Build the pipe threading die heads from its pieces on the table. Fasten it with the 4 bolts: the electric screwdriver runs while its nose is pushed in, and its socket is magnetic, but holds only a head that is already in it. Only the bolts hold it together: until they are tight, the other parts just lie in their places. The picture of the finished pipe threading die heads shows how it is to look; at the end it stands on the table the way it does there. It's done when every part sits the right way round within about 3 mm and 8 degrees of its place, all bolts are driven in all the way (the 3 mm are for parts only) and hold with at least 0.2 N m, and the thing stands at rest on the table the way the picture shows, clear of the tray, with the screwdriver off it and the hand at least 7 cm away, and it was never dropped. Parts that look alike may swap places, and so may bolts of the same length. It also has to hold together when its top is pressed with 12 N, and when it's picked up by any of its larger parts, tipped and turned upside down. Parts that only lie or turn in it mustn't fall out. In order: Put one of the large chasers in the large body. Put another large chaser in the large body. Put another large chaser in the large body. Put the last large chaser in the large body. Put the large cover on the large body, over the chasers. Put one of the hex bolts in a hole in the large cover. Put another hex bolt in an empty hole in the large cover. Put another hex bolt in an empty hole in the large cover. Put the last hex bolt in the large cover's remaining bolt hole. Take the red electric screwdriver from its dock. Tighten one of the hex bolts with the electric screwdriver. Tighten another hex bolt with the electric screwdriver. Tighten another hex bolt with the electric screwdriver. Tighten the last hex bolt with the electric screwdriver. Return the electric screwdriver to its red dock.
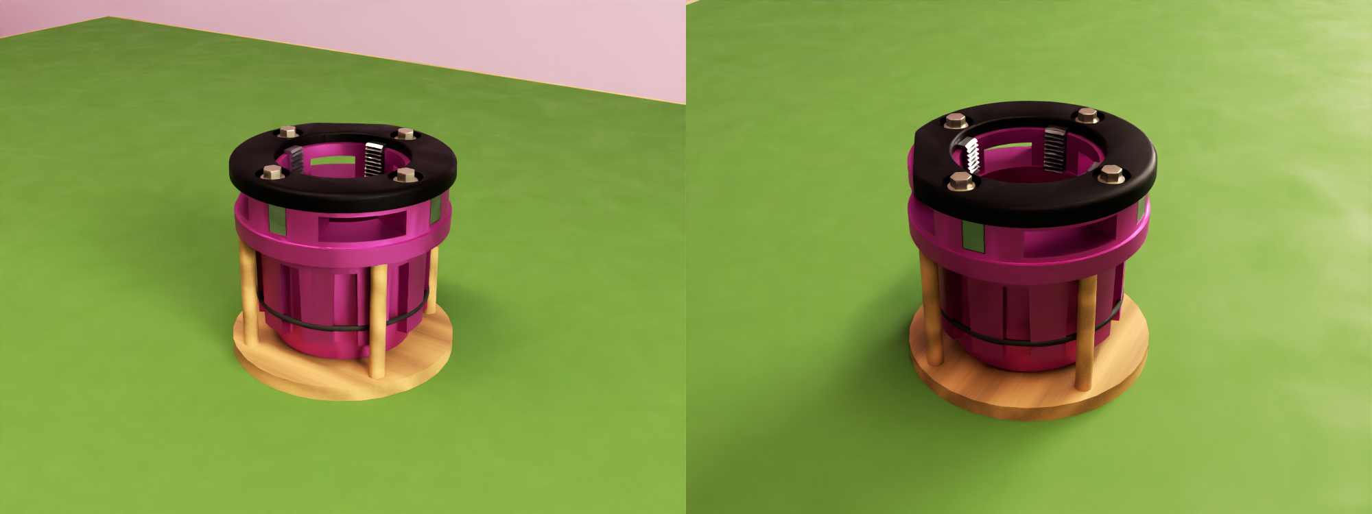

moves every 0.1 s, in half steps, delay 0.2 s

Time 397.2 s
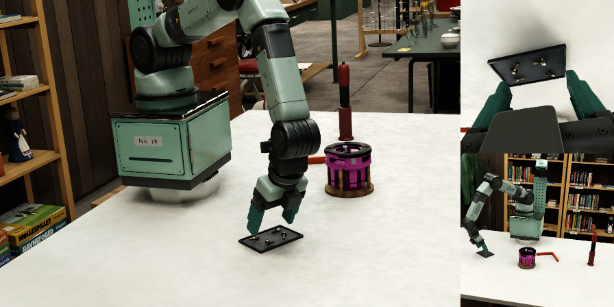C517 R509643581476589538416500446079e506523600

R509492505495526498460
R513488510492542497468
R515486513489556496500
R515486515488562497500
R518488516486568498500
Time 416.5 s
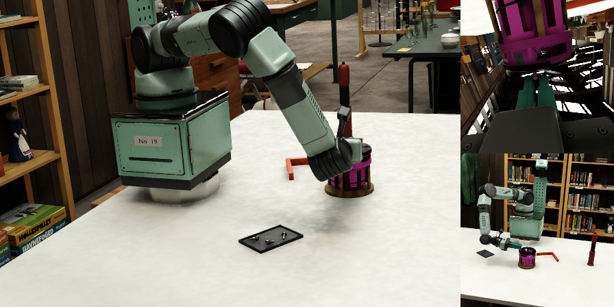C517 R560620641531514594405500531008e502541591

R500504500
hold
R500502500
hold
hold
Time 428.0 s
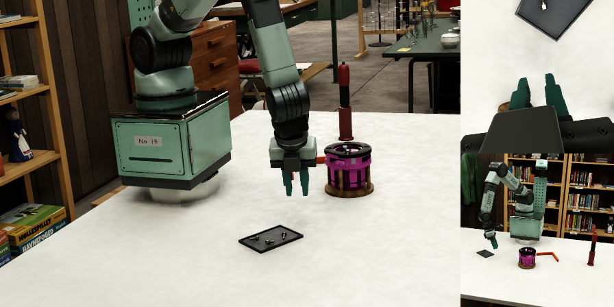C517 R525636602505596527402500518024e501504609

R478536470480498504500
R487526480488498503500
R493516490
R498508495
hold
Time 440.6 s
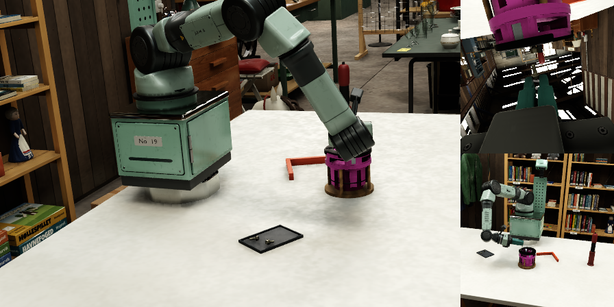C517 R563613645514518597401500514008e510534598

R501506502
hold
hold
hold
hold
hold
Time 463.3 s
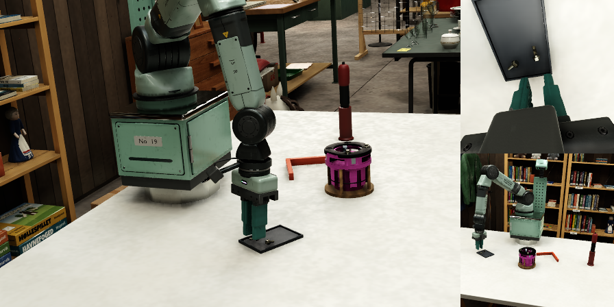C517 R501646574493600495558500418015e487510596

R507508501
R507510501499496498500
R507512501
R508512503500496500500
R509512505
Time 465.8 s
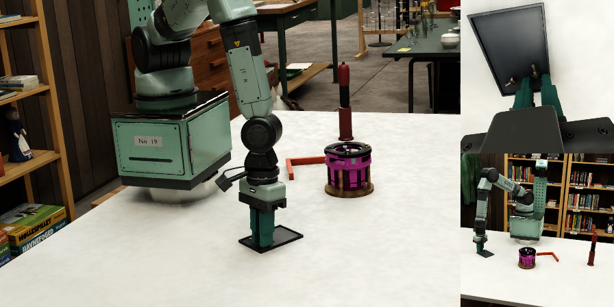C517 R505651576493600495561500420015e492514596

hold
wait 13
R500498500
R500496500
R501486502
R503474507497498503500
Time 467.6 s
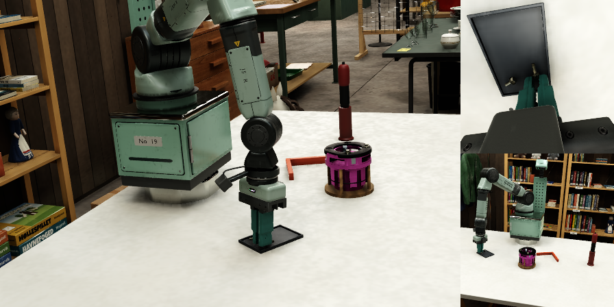C517 R505651576493600495561500420008e492514596

R512460517494496507500
R522450530491492510500
R531442541488488516500
R537436554483486521500
R543434562481484522500e566452613
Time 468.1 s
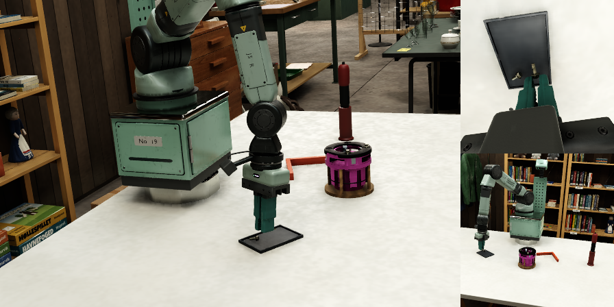C517 R507643579490599491563499422008e496507603

R546430569479482522500
R544434570477482523500
R545438572476480524500
R550446574473480523500
R555454574472480521500
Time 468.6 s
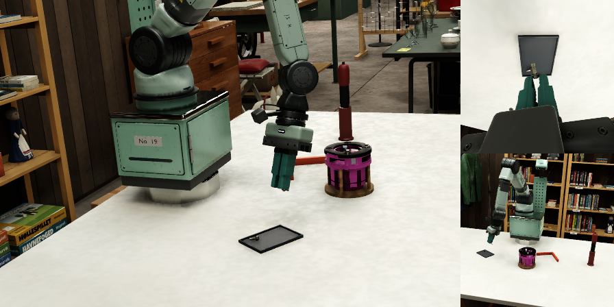C517 R517626594475592472574499432008e511496632

R555458574474482520500
R549462570473482518500
R551466576471482517500
R554470581471480517500
R556476587469478518500
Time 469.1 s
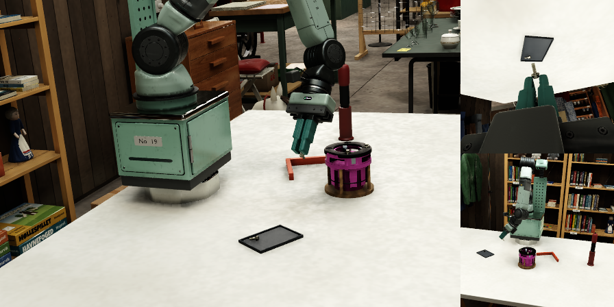C517 R531614614466577446584499446008e519494657

R557484584466478517500
R554492583465478515500
R553500584464478514500
R552508582464478512500
R554514581464478512500
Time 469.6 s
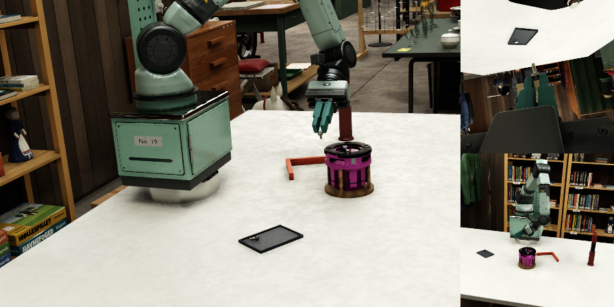C517 R544608635469553421593499463008e526504680

R551516576466480508500
R547520571470482507500
R538522560476486504500
R528522542482488504500
R518520525488492503500
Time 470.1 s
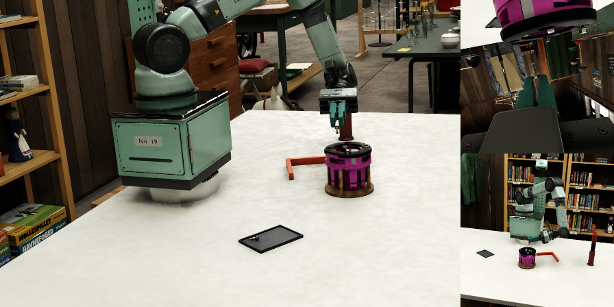C517 R557611655481524405598499481008e532525701

R508516512
hold
R500504500
hold
hold
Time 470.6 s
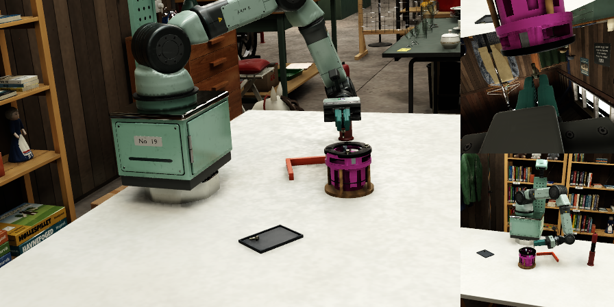C517 R561615662486514402599499486008e533535707

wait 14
R503502501
R507504501
R509506500
R511506500
R509506500
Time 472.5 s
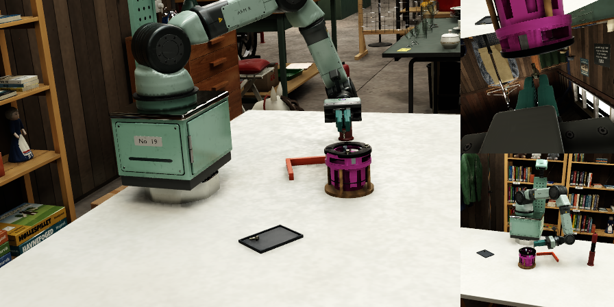C517 R562616662486515402599499486008e533536707

R506508499
R502508499
R499508498
R500506500
R500506500
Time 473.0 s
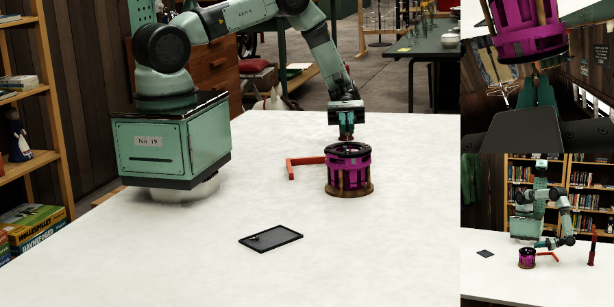C517 R564618662486515402599499486008e534538707

R500504500
R500504500
R501504502
hold
hold
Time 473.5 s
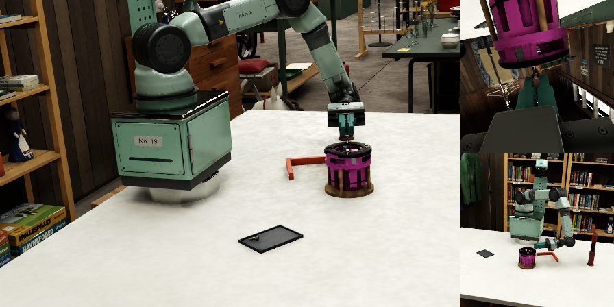C517 R564619662486515402599499486008e534539707

R500502500
hold
R502502499
hold
R502502499
hold
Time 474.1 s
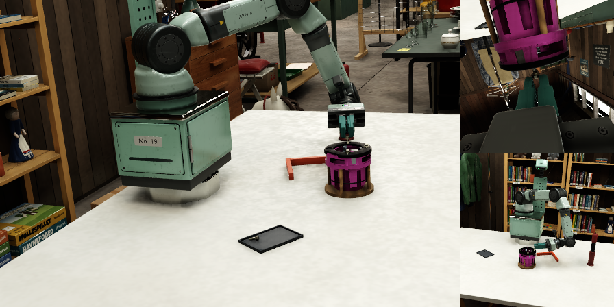C517 R564620662486515402599499486008e534540707

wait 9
R500502500
R500504500
R500506500
R502506499
R502506499
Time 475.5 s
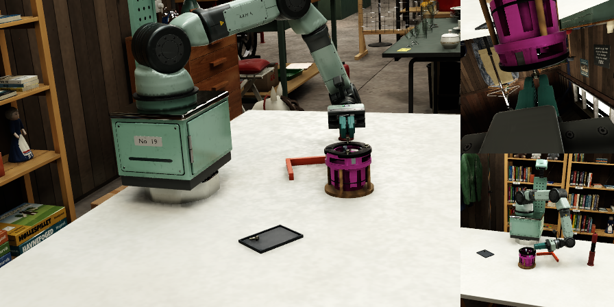C517 R564620662486515402599499486008e534540707

R501504497
R501504497
hold
hold
hold
hold
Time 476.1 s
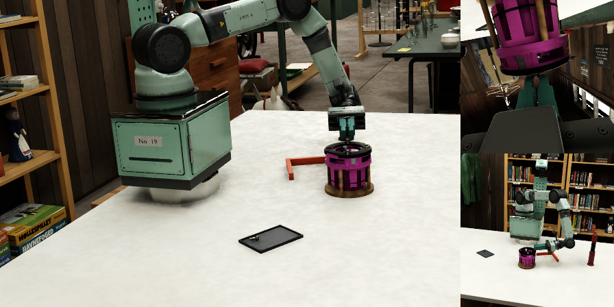C517 R564621662486514402599500486008e534542707

hold
hold
R501502497499500498514
R501502497499500498511
hold
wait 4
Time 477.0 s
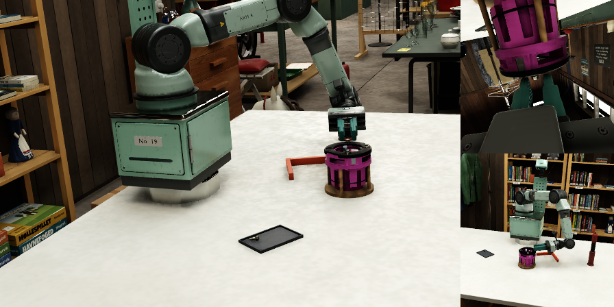C517 R564622661486514402599499486019e534542707

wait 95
R500496500
R500490500502500499500
R499486498504502498500
R495482494510506498505
R490480487520512496500
R487478482529518491500
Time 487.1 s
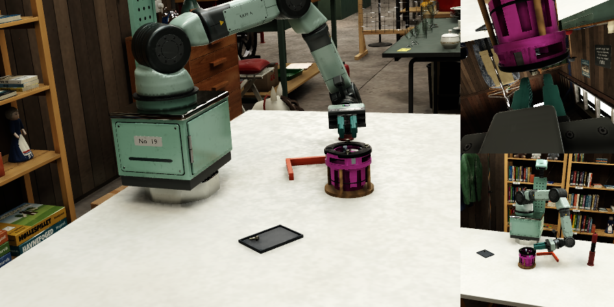C517 R564620661486516402599498485019e534540707

R482482475539524489500
R479486472544528487500
R478488470542530486500
R479490468537536486500
R477488462534544483500
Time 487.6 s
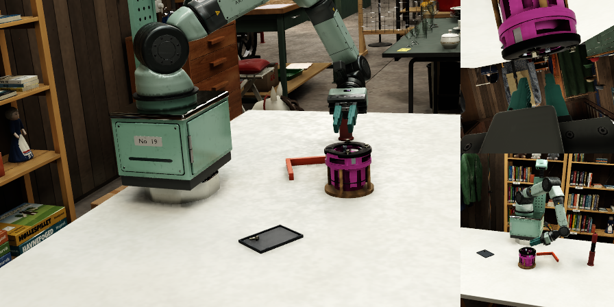C517 R560615656471546416594498466024e534522694

R477490462528550483500
R473490459523558483500
R472490458519562483500
R472488456515562485500
R472492456512562484500
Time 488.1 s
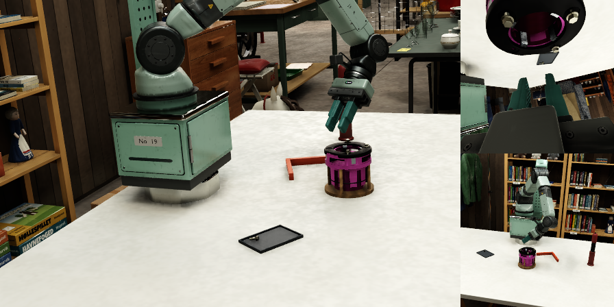C517 R553613646451570448571498430024e531509673

R470496457510566483500
R470498457508570483500
R472502458505570482500
R471504454502572484500
R470506457500570485500
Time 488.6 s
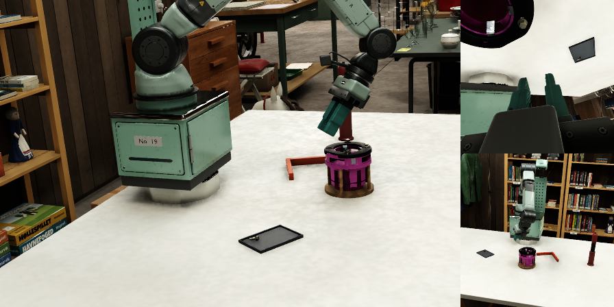C517 R546611635443581487521499402024e526503655

R472508458498570486500
R474508457496572486500
R475510459496576486500
R475512459494580487500
R475514459491578489500
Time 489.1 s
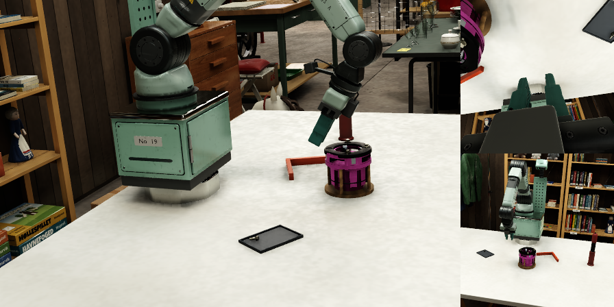C517 R539613624457589518458498409024e519499640

R472514458490576491500
R471516458490576493500
R471518458490580493500
R471522458489582494500
R470526457488584497500
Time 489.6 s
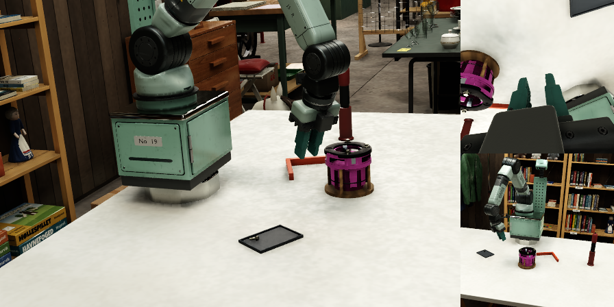C517 R532617613484593532409499458024e511496630

R470528457487584501500
R471526458490580502500
R472528458490580502500
R474530457491584504500
R474532457490586507500
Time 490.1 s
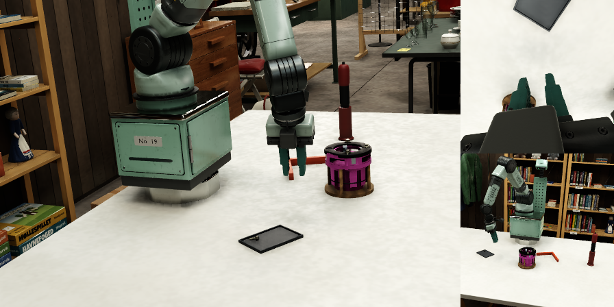C517 R525624602507596526405499530024e504495623

R475532459490586507500
R474534461492586508500
R474534461494582507500
R475536459497580508500
R473538455498584510500
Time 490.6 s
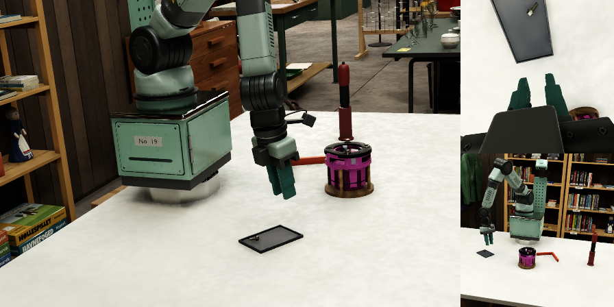C517 R518632591515598509452499588024e503498617

R477538458498580510500
R478538466499570507500
R478536475498558505500
R481528487499540503500
R487518495499520503500
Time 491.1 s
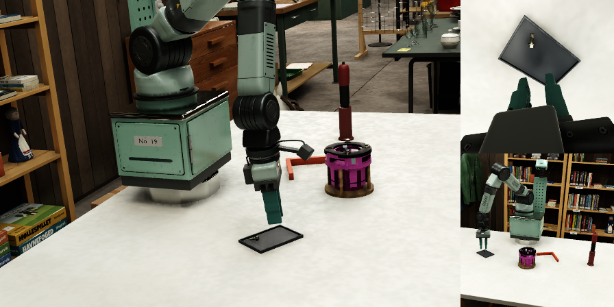C517 R512642581510600499519499598024e508507613

R491512500
R496508502
hold
hold
hold
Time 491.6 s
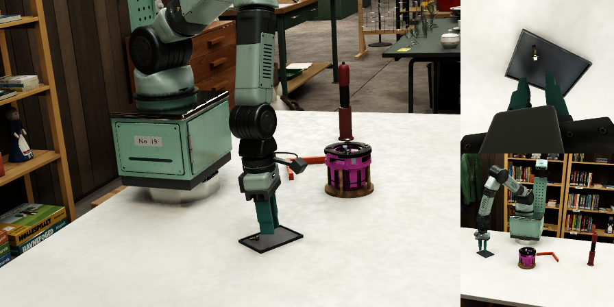C517 R509646580508600497532500595024e508511610

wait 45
R500500500500500500491
R499502498500502500500
R497502499500504500500
R496506500500506500500
R495508502500506500500
R491512504500508500500
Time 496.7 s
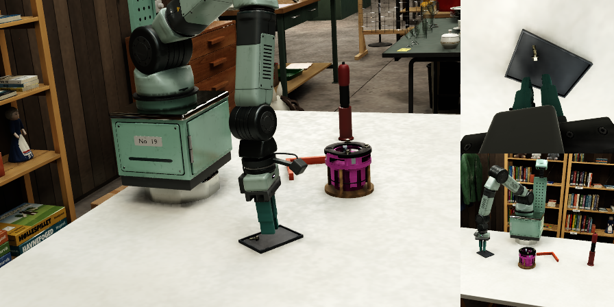C517 R509646580508600497533500594015e508511610

R489514505500508500500
R489514505500506500500
R490514502
R490514502
R493512503
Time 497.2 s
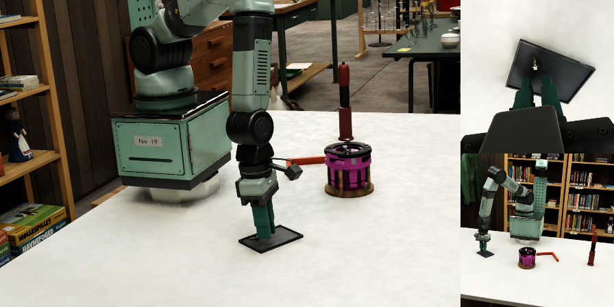C517 R507649581508600497539500592015e506512606

R495508502
R499506503e491504491
R501504502
hold
R500502500
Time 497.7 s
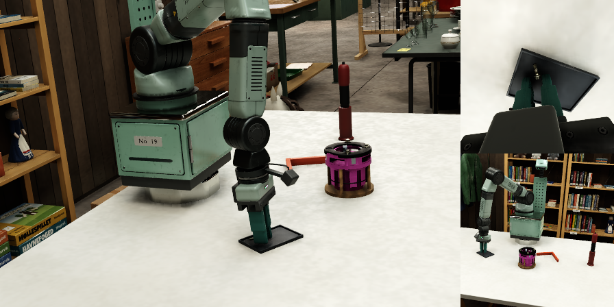C517 R506652582508600497539500592015e504514603

hold
R500500500
hold
hold
hold
hold
hold
hold
hold
R500502500
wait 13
R500502500500500500485
hold
hold
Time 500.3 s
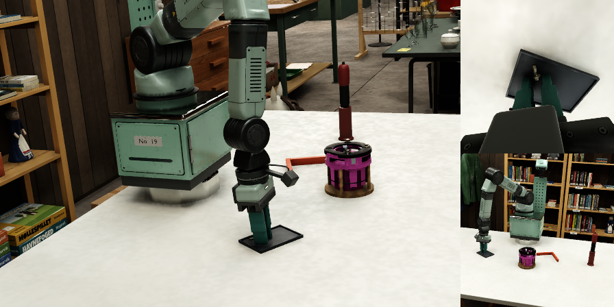C517 R506652582508600497539500592015e503514603

R500502500
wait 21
R500500500
R501496502
R504486505501498497500
R508478508500496496500
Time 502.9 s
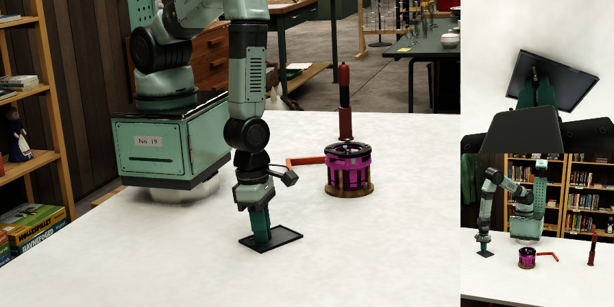C517 R506652582508600497539500592008e503514603

R516468517498490490500e497470519
R526460530495484483500
R540452546491476475500
R551444556491468469500
R553444560492466466500
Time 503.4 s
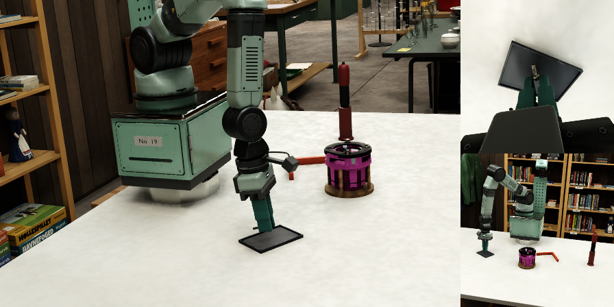C517 R509646586515599496533499594008e503509607

R552446558495466465500
R554448563497464464500
R557450569500462461500
R558454572502462460500
R558460571505462463500
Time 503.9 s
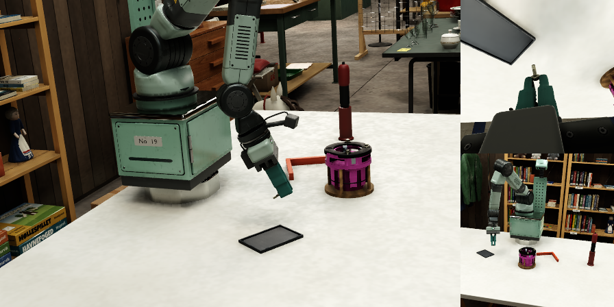C517 R522632601544590498504500600008e505500618

R556462567507462462500
R553464564510462463500
R553464564512462462500
R558466566516460462500
R557470564519460463500
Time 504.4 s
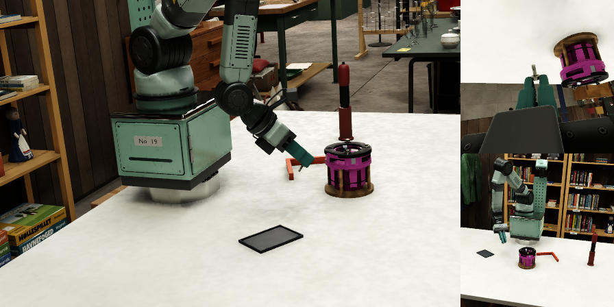C517 R536621618568570521471500596008e504499617

R552478562519462465500
R551486561522462466500
R554490562525462467500
R550494559525464472500
R543498553522468475500
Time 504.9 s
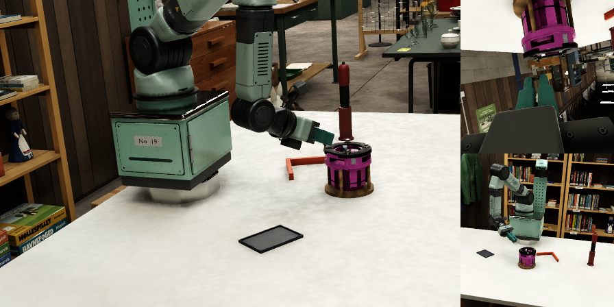C517 R550614635573541554440500580008e508509611

R533506540516476482500
R525510526512484488500
R515510513506492495500
R506506504
R502504499500500500500
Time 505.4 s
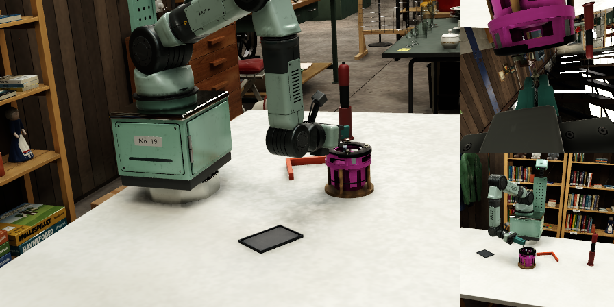C517 R560614647562516577422501563008e515524607

hold
hold
hold
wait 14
R496500502
R492500506
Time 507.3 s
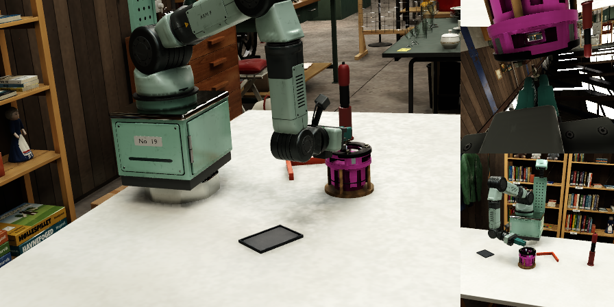C517 R561615647561515578421501562008e516526607

R483500512
R479500516
R476500519
R477502521499498498500
R479504518
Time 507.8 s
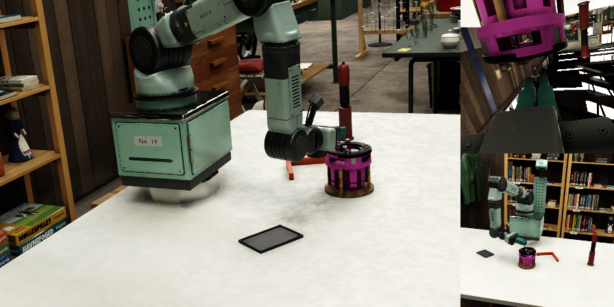C517 R557615650561515578421501562008e515525607

R483506516
R488506512
R491506510
R494506507
R497506503
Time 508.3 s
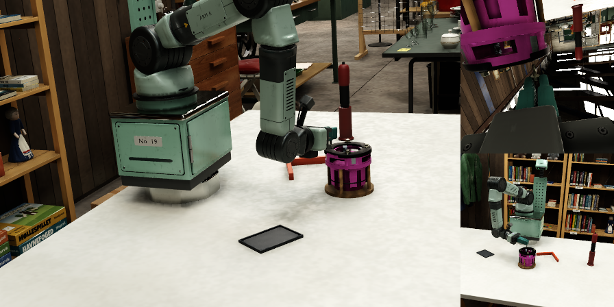C517 R553617654561515578421502561008e515526606

R498506501
R500506500
R500506500
R500506500
R499506498
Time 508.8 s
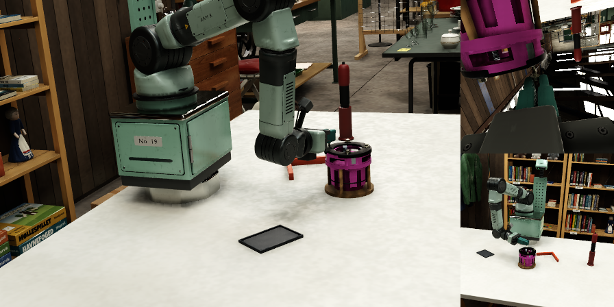C517 R552618655561515578421502561008e516528606

hold
R500504500
hold
hold
R500502500
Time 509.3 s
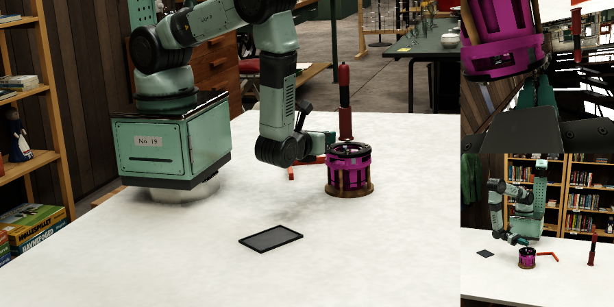C517 R552619654561515578421502561008e516529605

R498504501
hold
R499504503
R499504503501500502500
hold
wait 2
